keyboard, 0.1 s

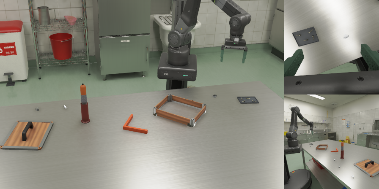R 526 727 1806, 0 100 0, -99 0 14, 110. Base. Camera 1005, 1 47 88, 100 -1 0

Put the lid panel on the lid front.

B 9 -22 0.0
